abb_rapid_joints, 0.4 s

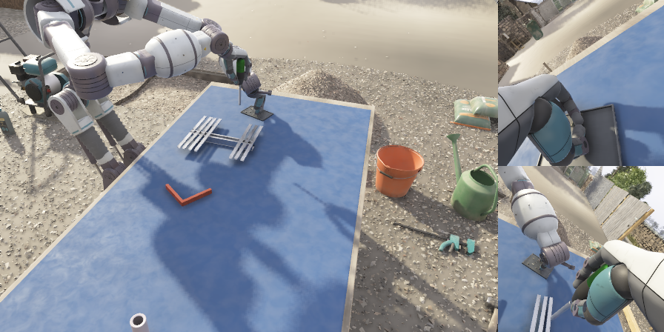R joints 101 43 -79 100 94 -50 -19, 748 -24 328, 13 13 -98, 33 93 17, 21, tips 22 38 153, 34 78 155, 9 81 154. L joints 81 35 -83 80 41 -105 137, 751 302 3, 0 4 -100, 3 -100 -4, 0, tips 24 -48 133, 27 -68 136, 9 -54 93. Torso joints 495. Base. Camera 1220 -1434 968, -23 77 -59, 95 30 2
T_ROB_R: MoveAbsJ [101.4,43.0,-78.9,99.7,93.5,-49.5,-19.2], vmax, fine, tool0;
T_ROB_R: g_MoveTo 21.1;
T_ROB_R: Set_thumb [21.5,38.2,153.1];
T_ROB_R: Set_index [34.1,78.1,154.5];
T_ROB_R: Set_middle [8.6,81.3,153.9];
T_ROB_L: MoveAbsJ [81.0,35.3,-82.7,79.7,41.4,-104.9,137.5], vmax, fine, tool0;
T_ROB_L: g_MoveTo 0.0;
T_ROB_L: Set_thumb [24.1,-47.5,133.0];
T_ROB_L: Set_index [27.4,-68.0,135.7];
T_ROB_L: Set_middle [8.8,-54.4,92.6];
Set_torso [495.5];
Set_base [0.0,0.0,0.0];

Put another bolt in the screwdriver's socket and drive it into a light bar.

T_ROB_R: MoveAbsJ [101.5,43.0,-78.9,99.7,93.5,-49.6,-19.1], vmax, fine, tool0;
T_ROB_R: g_MoveTo 6.2;
T_ROB_R: Set_thumb [23.5,60.1,146.1];
T_ROB_R: Set_index [32.0,66.2,150.5];
T_ROB_R: Set_middle [7.7,70.4,149.0];
T_ROB_L: MoveAbsJ [81.0,35.2,-82.8,79.7,41.3,-104.9,137.5], vmax, fine, tool0;
T_ROB_L: Set_thumb [24.1,-49.0,133.1];
T_ROB_L: Set_index [28.0,-63.4,134.8];
T_ROB_L: Set_middle [8.8,-54.5,92.1];
